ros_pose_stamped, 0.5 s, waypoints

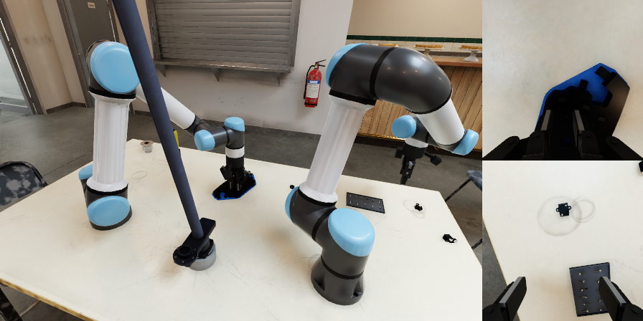R 552 -649 128, 0 1 -100, -98 18 0, 85. L 364 16 56, 1 0 -100, 1 100 0, 26. Camera -506 -309 682, 83 28 -48, 33 -94 1
right_pose: {position: {x: 0.5524, y: -0.6489, z: 0.1279}, orientation: {x: -0.642, y: 0.767, z: 0.003, w: 0.001}}
right_gripper: {position: 0.0852}
left_pose: {position: {x: 0.3639, y: 0.0162, z: 0.0564}, orientation: {x: 0.006, y: 1.000, z: 0.000, w: 0.006}}
left_gripper: {position: 0.0264}

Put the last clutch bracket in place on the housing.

right_pose: {position: {x: 0.5523, y: -0.6491, z: 0.1281}, orientation: {x: -0.642, y: 0.767, z: 0.003, w: 0.001}}
left_pose: {position: {x: 0.3649, y: 0.0155, z: 0.0861}, orientation: {x: 0.007, y: 1.000, z: 0.000, w: 0.005}}
